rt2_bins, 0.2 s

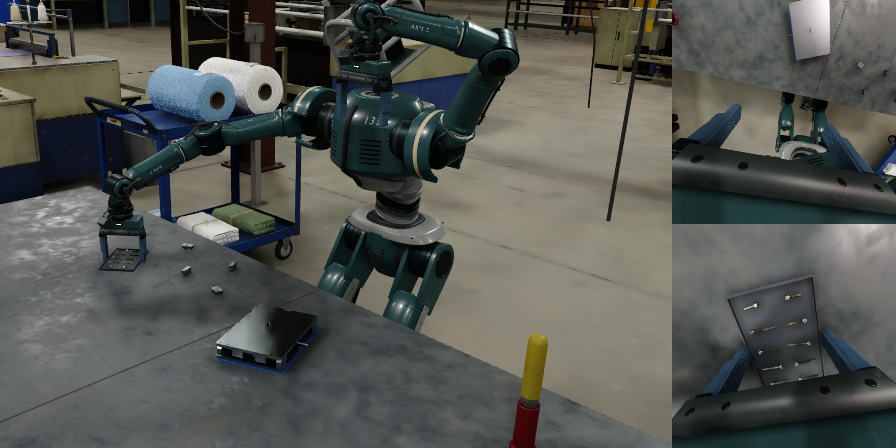R 547 -476 12, -1 0 -100, 66 -75 0, 96. L 350 225 508, 0 0 -100, 0 -100 0, 110. Base. Camera 1499 1239 816, -68 -64 -34, -69 72 3

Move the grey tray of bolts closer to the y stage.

0 127 130 133 128 128 128 60 128 128 128 128 128 128 0 128 128 128
